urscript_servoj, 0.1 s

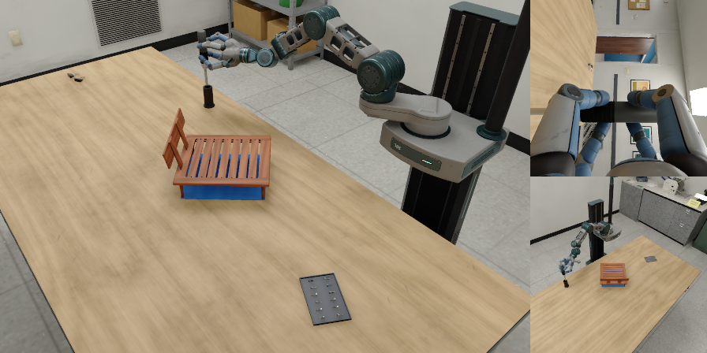R joints 59 28 62 75 -35 -41 19, 334 -829 1011, 48 -88 -2, -60 -34 72, 43, tips 0 -32 156, 31 0 157, 0 30 157, -30 0 157. Torso joints 589. Base. Camera 1326 658 1746, -52 -60 -61, -75 66 0
servoj([1.0380, 0.4829, 1.0833, 1.3128, -0.6105, -0.7104, 0.3293])
rq_move(187)
set_thumb([0.000, -0.032, 0.156])
set_index([0.031, 0.000, 0.157])
set_middle([0.000, 0.030, 0.157])
set_ring([-0.030, 0.000, 0.157])
set_torso([0.589])
set_base([0.000, 0.000, 0.0000])

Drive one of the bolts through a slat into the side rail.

servoj([1.0042, 0.4567, 1.0156, 1.3217, -0.5799, -0.6151, 0.2860])
rq_move(210)
set_thumb([0.000, -0.006, 0.144])
set_index([-0.011, 0.000, 0.131])
set_middle([0.002, -0.011, 0.130])
set_ring([0.010, 0.001, 0.132])
set_base([0.000, 0.000, 0.0005])
